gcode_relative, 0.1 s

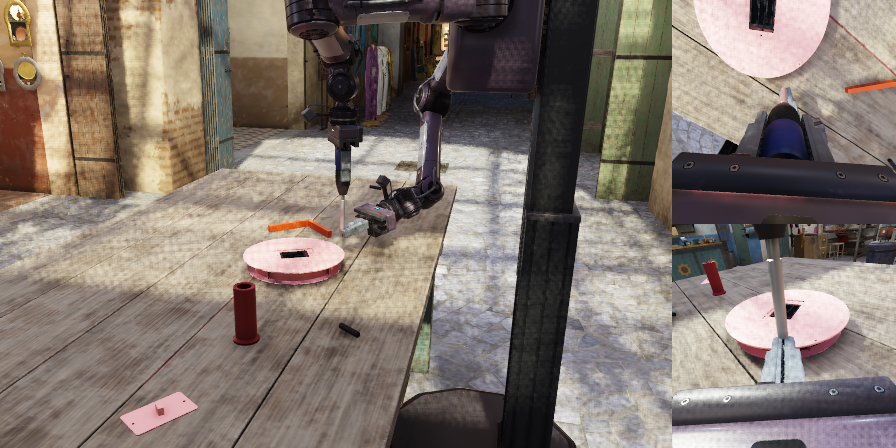R 363 38 823, 60 78 -19, 79 -61 0, 1. L 371 48 970, 0 0 -100, 50 -86 0, 37. Base. Camera 19 1380 1273, 25 -92 -30, -96 -27 1

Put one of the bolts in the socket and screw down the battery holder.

T1 G91 G1 X0.0 Y0.0 Z0.0 A0.0 B0.0 C0.0 S9.3
T2 G91 G1 X0.0 Y0.0 Z0.0 A0.0 B0.0 C0.0 S0.1
